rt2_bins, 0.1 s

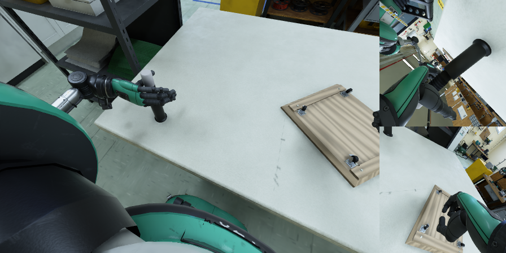R 468 -270 145, 0 0 -100, 71 70 0, 3, tips 17 34 106, 18 60 108, 6 44 74, -10 40 66, -22 39 59. L 408 304 139, 90 -42 -11, 43 89 14, 96, tips 15 12 123, 21 -105 124, 4 -106 125, -13 -107 121, -28 -104 102. Base. Head 27 52. Camera 125 34 505, 43 28 -86, 45 -89 -6

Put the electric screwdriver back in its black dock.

0 128 128 128 128 128 128 247 128 128 128 128 128 128 128 128 128 128 128 128 128 128 128 116 134 130 128 128 128 0 128 128 128 128 128 128 128 128 128 128 128 128 128 128 128 128 128 128 128 128
